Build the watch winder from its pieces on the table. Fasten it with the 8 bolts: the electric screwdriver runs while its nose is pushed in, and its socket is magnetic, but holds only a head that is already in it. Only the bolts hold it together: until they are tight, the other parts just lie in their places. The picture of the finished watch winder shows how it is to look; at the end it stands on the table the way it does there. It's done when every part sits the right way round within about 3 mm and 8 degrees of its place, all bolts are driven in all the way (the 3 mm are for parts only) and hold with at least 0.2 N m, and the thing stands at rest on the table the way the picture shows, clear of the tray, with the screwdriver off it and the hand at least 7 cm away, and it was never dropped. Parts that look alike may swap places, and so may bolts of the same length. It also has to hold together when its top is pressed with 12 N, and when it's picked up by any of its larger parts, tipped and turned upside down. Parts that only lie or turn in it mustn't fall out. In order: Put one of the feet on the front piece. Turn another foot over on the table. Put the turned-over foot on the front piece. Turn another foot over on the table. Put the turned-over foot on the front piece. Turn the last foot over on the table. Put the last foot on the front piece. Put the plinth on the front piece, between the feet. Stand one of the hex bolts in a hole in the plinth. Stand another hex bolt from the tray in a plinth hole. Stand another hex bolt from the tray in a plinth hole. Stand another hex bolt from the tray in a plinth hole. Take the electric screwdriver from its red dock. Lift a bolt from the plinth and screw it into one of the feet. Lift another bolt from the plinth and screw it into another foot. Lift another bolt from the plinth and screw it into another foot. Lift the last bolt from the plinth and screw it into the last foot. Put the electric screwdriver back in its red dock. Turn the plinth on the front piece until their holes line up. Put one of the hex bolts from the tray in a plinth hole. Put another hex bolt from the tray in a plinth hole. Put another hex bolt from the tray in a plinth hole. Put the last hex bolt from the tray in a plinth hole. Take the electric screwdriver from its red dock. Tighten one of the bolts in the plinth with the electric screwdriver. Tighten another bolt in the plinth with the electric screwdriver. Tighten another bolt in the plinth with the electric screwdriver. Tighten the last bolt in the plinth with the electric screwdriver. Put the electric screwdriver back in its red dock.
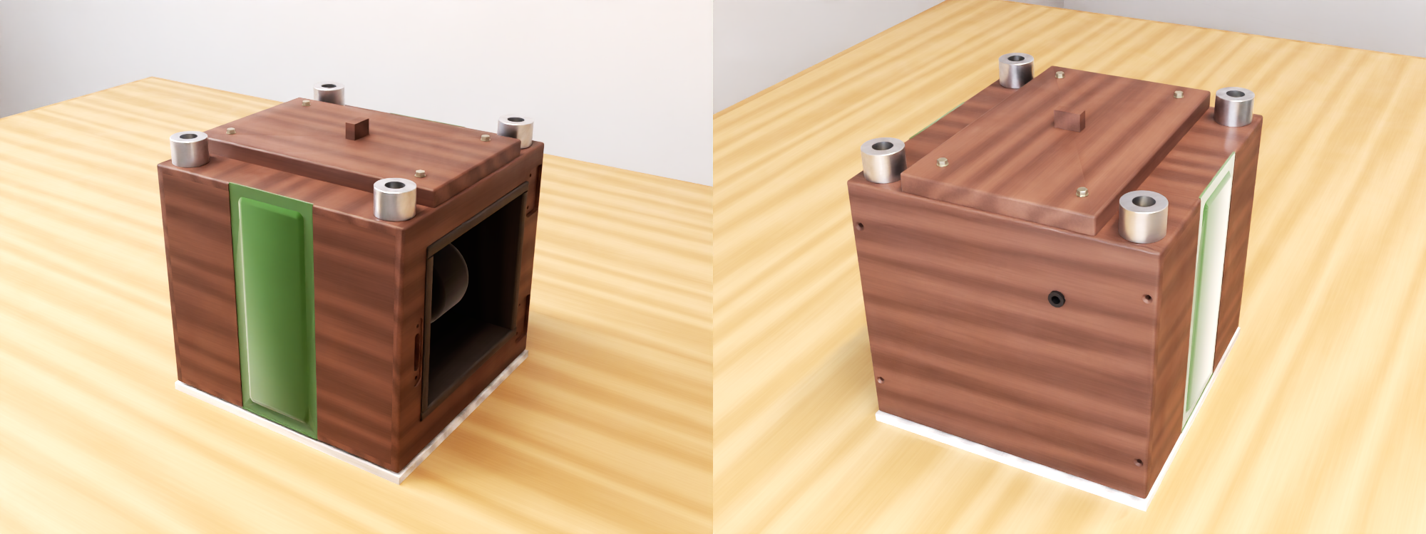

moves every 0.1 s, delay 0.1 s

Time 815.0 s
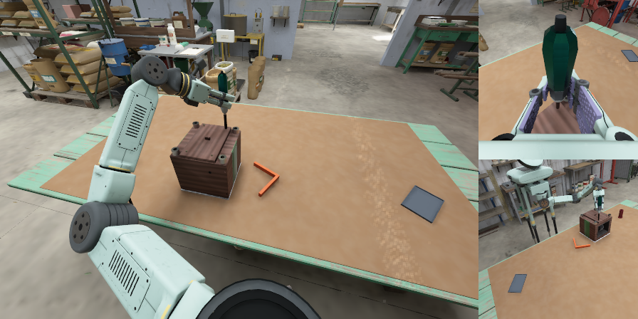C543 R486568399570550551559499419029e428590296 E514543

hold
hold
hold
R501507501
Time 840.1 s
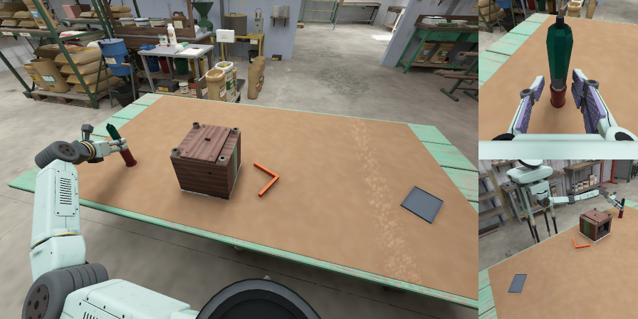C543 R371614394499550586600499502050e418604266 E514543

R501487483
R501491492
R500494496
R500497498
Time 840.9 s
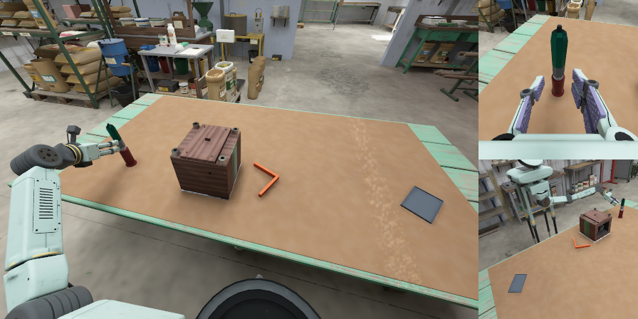C543 R371609385499550586600499502050e416604258 E514543

hold
hold
hold
hold
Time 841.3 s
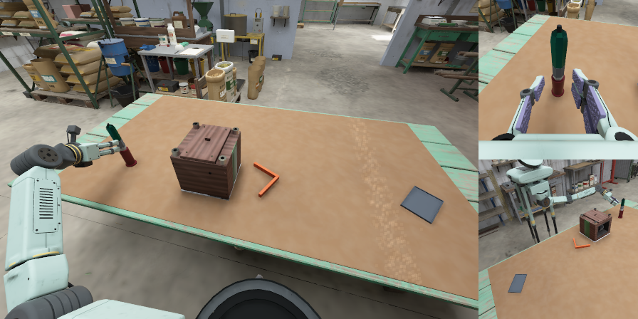C543 R371609385499550586600499502050e416604258 E514543

hold
hold
hold
hold
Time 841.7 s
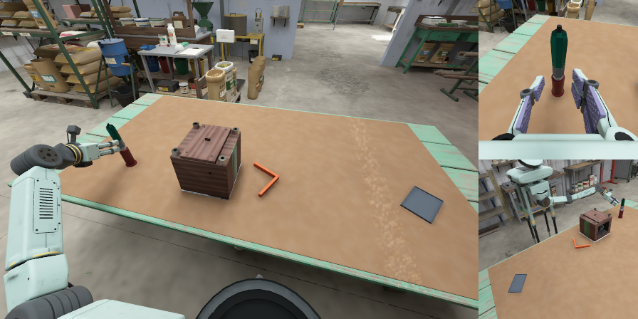C543 R371609385499550586600499502050e416604258 E514543

done
